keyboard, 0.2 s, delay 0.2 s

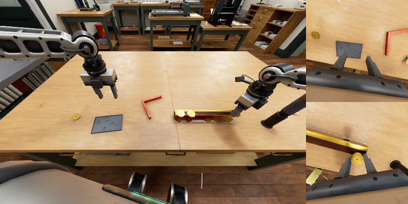R 398 393 289, 0 100 0, 87 0 49, 38. L -200 318 325, -1 100 0, 100 1 2, 56. Base. Head 14 48. Camera 476, 0 74 67, 100 0 0

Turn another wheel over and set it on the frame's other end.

R> a1 f5 w2 x37
